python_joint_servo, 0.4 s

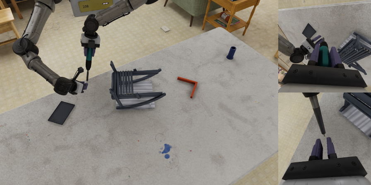R joints 57 37 -72 76 111 -89 77, 491 -173 122, -51 51 -69, 70 71 1, 16. L joints 108 7 -113 111 -94 49 -73, 411 -101 285, 14 -30 -94, 0 95 -30, 30. Torso joints 377. Base. Camera 1390 -57 1064, -62 15 -77, 26 97 -2
right.servo_j([0.988, 0.639, -1.262, 1.333, 1.943, -1.556, 1.352])
right.gripper.move(0.016)
left.servo_j([1.887, 0.117, -1.967, 1.941, -1.634, 0.862, -1.265])
left.gripper.move(0.030)
torso.move(0.377)
base.move(0.000, 0.000, 0.000)

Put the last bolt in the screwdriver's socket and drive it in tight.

right.servo_j([1.039, 0.623, -1.268, 1.222, 1.865, -1.662, 1.046])
right.gripper.move(0.013)
left.servo_j([1.922, 0.115, -1.937, 1.907, -1.551, 0.935, -1.080])
left.gripper.move(0.000)
